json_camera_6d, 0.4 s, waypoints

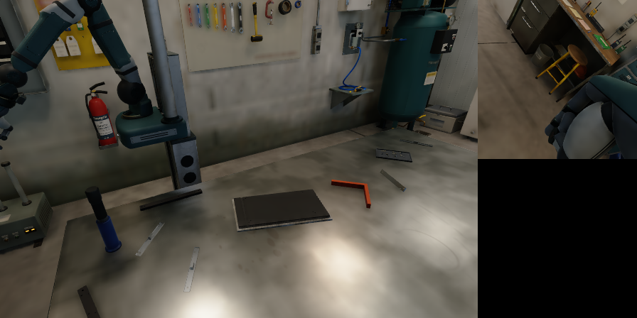R -798 -43 856, 5 88 47, -73 35 -59, 0, tips 21 44 80, 17 48 125, 6 44 74. Base. Camera 600, -5 -88 -47
{"arm": {"position": [-0.798, -0.043, 0.856], "rotation": [0.684, 0.309, -0.661, -0.728, 0.353, -0.588], "gripper": 0.000, "thumb": [0.021, 0.044, 0.080], "index": [0.017, 0.048, 0.125], "middle": [0.006, 0.044, 0.074]}, "base": [0.000, 0.000, 0.000]}

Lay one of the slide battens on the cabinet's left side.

{"arm": {"position": [-0.786, -0.041, 0.846], "rotation": [0.682, 0.314, -0.661, -0.730, 0.350, -0.587], "gripper": 0.000, "thumb": [0.021, 0.044, 0.081], "index": [0.017, 0.048, 0.125], "middle": [0.006, 0.044, 0.074]}, "base": [-0.001, 0.000, 0.041]}
